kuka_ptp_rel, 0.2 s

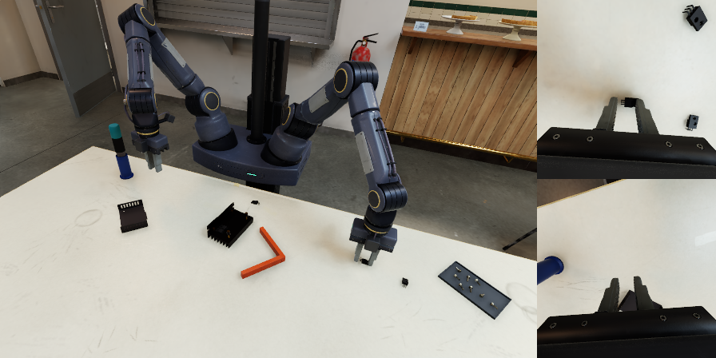R joints 20 23 34 113 -38 59 -135, 402 -197 873, 0 0 -100, 17 99 0, 22. L joints 23 38 -21 83 -3 49 -38, 443 508 775, 0 0 -100, 2 100 0, 28. Torso joints 430. Base. Camera 1065 396 1420, -78 -24 -57, -33 94 6

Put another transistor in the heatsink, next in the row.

; hold
